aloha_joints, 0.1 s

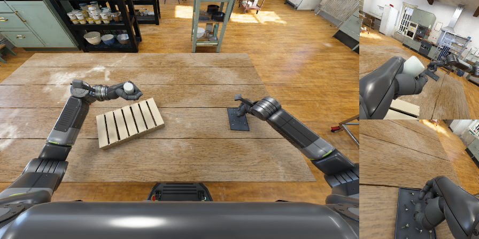R joints 27 56 -35 112 27 -71 71, 491 -323 777, 8 16 -98, 89 -46 0, 2, tips 17 34 106, 18 60 108, 6 44 74, -10 40 66, -21 39 60. L joints 29 40 -15 93 121 -73 -8, 434 156 944, -44 -81 -39, -78 56 -29, 0, tips 36 -63 103, 20 -35 71, 5 -34 71, -9 -29 67, -21 -28 66. Torso joints 248. Base. Head 0 53. Camera 104 0 1322, 53 0 -85, 0 -100 0
[0.508, 0.707, -0.259, 1.626, 2.111, -1.271, -0.132, 0.00, 0.036, -0.063, 0.103, 0.020, -0.035, 0.071, 0.005, -0.034, 0.071, -0.009, -0.029, 0.067, -0.021, -0.028, 0.066, 0.473, 0.970, -0.603, 1.948, 0.475, -1.244, 1.246, 0.02, 0.017, 0.034, 0.106, 0.018, 0.060, 0.108, 0.006, 0.044, 0.074, -0.010, 0.040, 0.066, -0.021, 0.039, 0.060, 0.248, 0.000, 0.000, 0.000, 0.001, 0.931]

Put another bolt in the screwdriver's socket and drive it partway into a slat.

[0.511, 0.709, -0.260, 1.629, 2.108, -1.270, -0.131, 0.00, 0.034, -0.065, 0.102, 0.022, -0.045, 0.055, 0.005, -0.045, 0.055, -0.010, -0.043, 0.054, -0.022, -0.041, 0.046, 0.462, 0.946, -0.616, 1.929, 0.444, -1.229, 1.253, 0.02, 0.017, 0.034, 0.106, 0.018, 0.059, 0.108, 0.006, 0.044, 0.073, -0.010, 0.040, 0.066, -0.021, 0.039, 0.060, 0.248, 0.000, 0.000, 0.000, 0.001, 0.931]
